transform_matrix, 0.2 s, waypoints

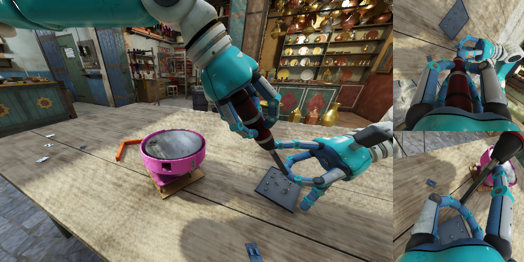R 396 -148 122, -10 84 -54, 98 1 -17, 0, tips 0 -4 111, 78 0 121, 0 7 111, -85 0 118. L 391 -63 236, 6 -60 -80, 82 -42 38, 22, tips 0 17 123, 18 0 122, 0 -18 122, -18 0 122. Base. Head 7 25. Camera 168 12 322, 90 11 -42, 13 -99 0
right matrix: 0.139 0.985 -0.104 0.396 0.549 0.011 0.836 -0.148 0.824 -0.173 -0.539 0.122; gripper: 0.000; thumb: 0.000 -0.004 0.111; index: 0.078 0.000 0.121; middle: 0.000 0.007 0.111; ring: -0.085 0.000 0.118
left matrix: 0.566 0.822 0.060 0.391 0.677 -0.422 -0.603 -0.063 -0.470 0.382 -0.796 0.236; gripper: 0.022; thumb: 0.000 0.017 0.123; index: 0.018 0.000 0.122; middle: 0.000 -0.018 0.122; ring: -0.018 0.000 0.122
base: 0.000 0.000 0.000
head: 0.127 0.436

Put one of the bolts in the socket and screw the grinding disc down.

right matrix: 0.139 0.985 -0.104 0.396 0.548 0.010 0.836 -0.147 0.825 -0.173 -0.538 0.122; thumb: 0.000 0.002 0.107; middle: 0.000 -0.006 0.100
left matrix: 0.595 0.801 0.064 0.391 0.663 -0.445 -0.602 -0.063 -0.453 0.401 -0.796 0.236; gripper: 0.007; thumb: -0.001 -0.005 0.110; index: -0.014 -0.004 0.098; middle: -0.005 0.017 0.096; ring: 0.018 -0.003 0.094
